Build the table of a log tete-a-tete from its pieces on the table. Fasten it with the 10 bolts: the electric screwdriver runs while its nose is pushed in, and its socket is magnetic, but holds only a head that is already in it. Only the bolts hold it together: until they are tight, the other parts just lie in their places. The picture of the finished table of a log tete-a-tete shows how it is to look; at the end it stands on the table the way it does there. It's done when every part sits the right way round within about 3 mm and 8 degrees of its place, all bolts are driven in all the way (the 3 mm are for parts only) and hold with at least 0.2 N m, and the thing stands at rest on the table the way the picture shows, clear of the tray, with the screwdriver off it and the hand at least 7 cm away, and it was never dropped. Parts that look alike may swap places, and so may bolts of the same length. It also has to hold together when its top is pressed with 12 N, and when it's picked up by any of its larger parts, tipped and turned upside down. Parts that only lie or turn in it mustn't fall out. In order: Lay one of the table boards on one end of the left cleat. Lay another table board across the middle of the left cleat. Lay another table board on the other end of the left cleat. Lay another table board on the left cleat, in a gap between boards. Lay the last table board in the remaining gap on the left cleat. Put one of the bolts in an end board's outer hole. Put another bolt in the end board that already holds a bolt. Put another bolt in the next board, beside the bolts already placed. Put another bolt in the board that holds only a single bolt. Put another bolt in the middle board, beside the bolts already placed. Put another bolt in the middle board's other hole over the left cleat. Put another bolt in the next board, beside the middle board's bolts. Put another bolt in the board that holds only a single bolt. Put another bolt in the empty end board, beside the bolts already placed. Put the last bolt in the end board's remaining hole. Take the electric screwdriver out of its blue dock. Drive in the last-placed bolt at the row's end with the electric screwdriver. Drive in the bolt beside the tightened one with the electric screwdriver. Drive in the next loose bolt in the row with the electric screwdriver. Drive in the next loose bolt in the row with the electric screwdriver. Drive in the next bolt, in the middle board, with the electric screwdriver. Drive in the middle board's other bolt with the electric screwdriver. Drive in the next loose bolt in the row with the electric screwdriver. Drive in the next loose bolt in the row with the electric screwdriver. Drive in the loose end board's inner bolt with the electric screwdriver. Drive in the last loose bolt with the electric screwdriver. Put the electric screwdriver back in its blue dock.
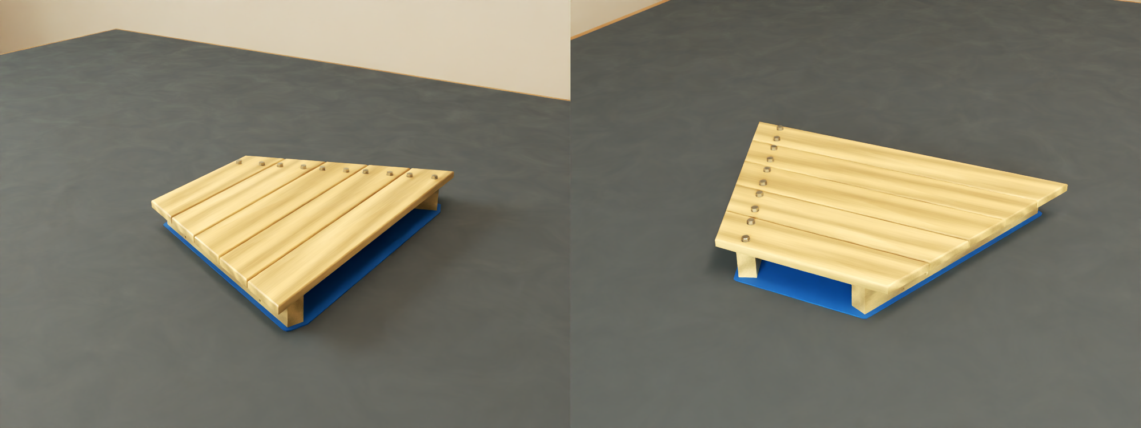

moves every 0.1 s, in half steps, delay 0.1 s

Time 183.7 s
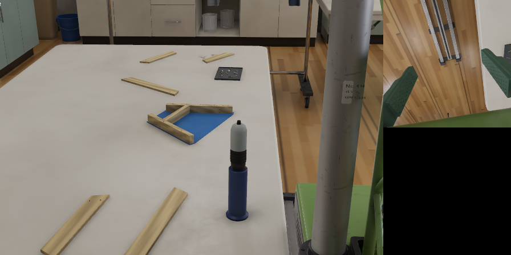C524 R599573678500600501401500511104e599481566

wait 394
R500496500
R500482500e500482500
R500466500e500464500
R500456500e500454500
R500462500e500460500
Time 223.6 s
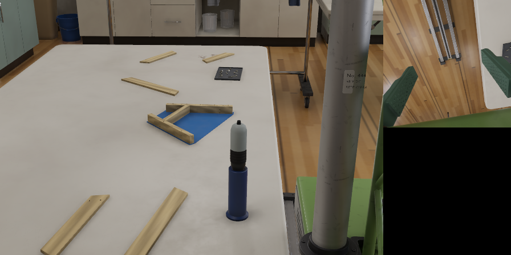C524 R599568678500600501401500511104e599477566

R500474500
hold
hold
R500498500
hold
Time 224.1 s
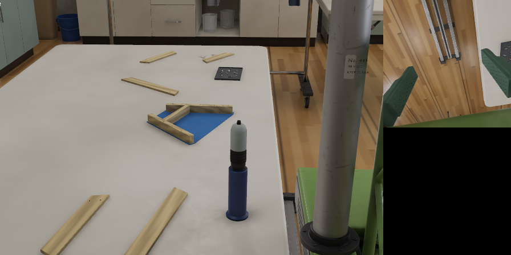C524 R599563678500600501401500511104e599472565

hold
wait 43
B498500502
B493500507
B484500516
B473500525
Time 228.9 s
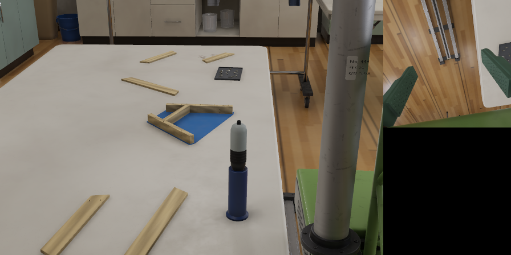C524 R596563676500600501400500509104e598472564

B464501534
B456502542
B449503549
B442506554
B437509559
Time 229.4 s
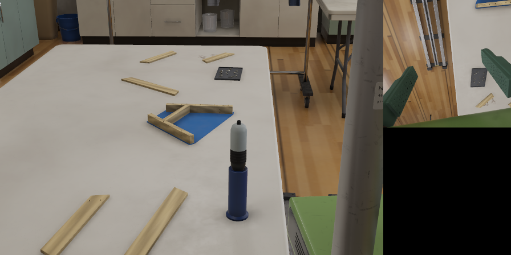C524 R557563651500600501400500495104e578472544

B434512563
B432515565
B432519565
B434522564
B437524563
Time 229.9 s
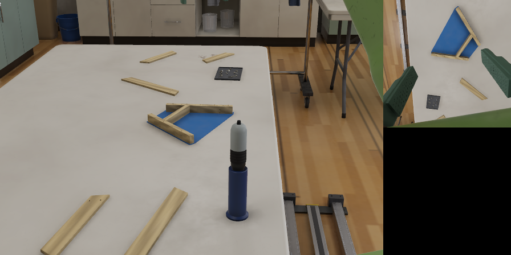C524 R498563599500600501404500472104e544472500

B442526560
B448527555
B455525549
B462523542
B470520535
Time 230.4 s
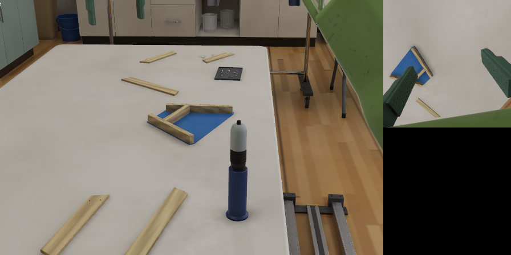C524 R450563544500600501412500453104e515472455

B478516527
B486511518
B493505509
hold
hold
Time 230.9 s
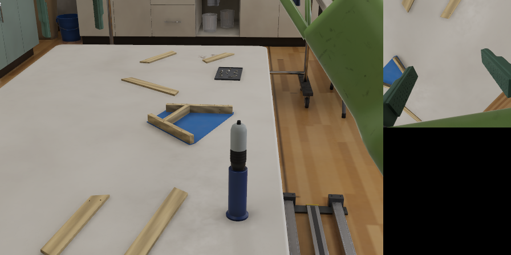C524 R434563522500600501416500446104e504472435

hold
hold
hold
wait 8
R502502498500498500500
R505506495500494500500
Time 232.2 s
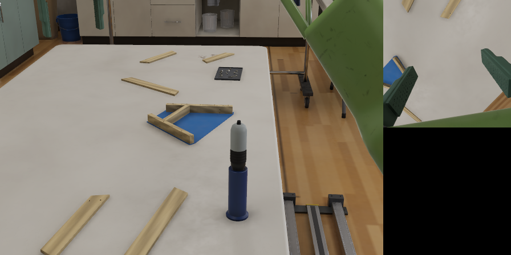C524 R434563523500600501416500446104e504472435

R511514492500486500500
R516522487500478500500
R519528482500472500500
R522532478500466500500
R525536479500464500500
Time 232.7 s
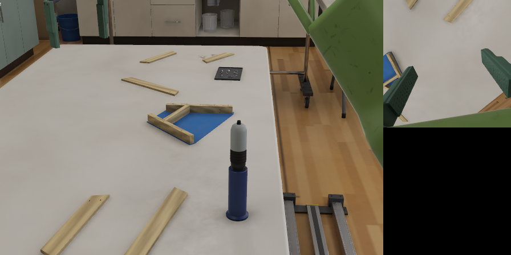C524 R439569519500600501429500429104e507469433

R523538480500464500500
R522540478500464500500
R524540477500464500460
R526538477500464500460
R526538477500464500460
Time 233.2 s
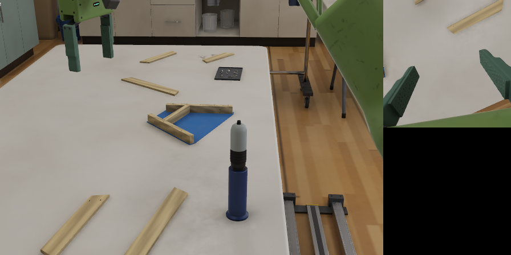C524 R444579513499600500454500411090e509466431

R524540477500464500467
R524542477500464500500
R524544477500464500500
R524544477500464498500
R525544479500464498500
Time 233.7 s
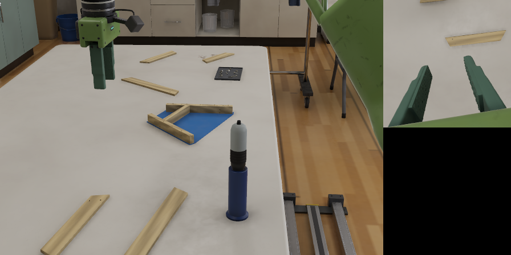C524 R451590507499600500486500401050e511465430

R524546477500464500500
R526544477500464500500
R524544477500464500500
R522546478500464500500
R524548477500464500500
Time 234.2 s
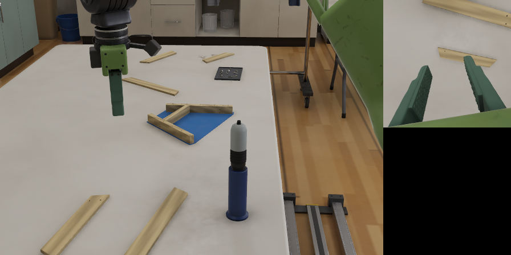C524 R458604500499600500523500403050e511465431

R524550477500464500500
R525550479500464500500
R525548479500464500500
R525546479500464500500
R522548478500464500500
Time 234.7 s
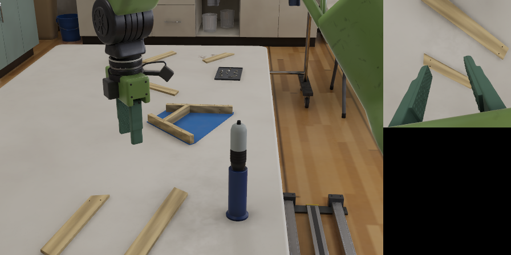C524 R464616495499600500551500414050e511466433

R520550478500464498500
R520550478500464498500
R525550479500464500500
R525548479500464500500
R525550479500464500500
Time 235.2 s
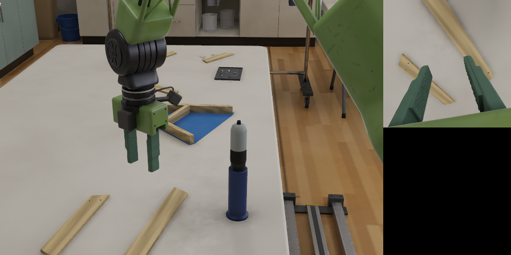C524 R471630489500600500579500439050e509471437

R522552476500464500500
R522554476500466500500
R519554478500470500500
R517550483500476500500
R512538490500484500500
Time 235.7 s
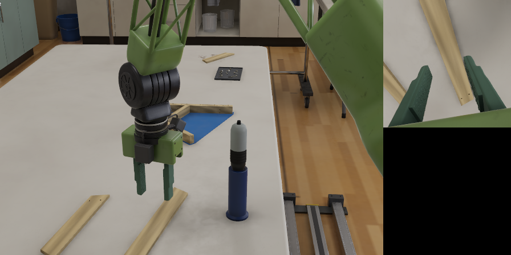C524 R476643483500600500593500462050e507475441

R507528495
R502514498500498500500
hold
R500500500
hold
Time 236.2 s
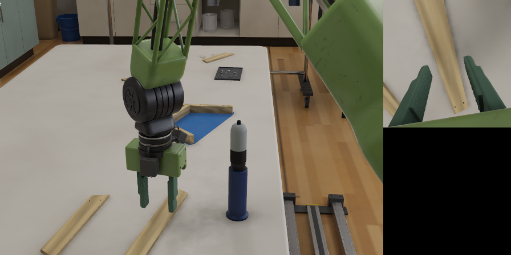C524 R478648482500600500594500467050e505479444

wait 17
R500502498
R497510496
R497518494
R495530495
R495536495
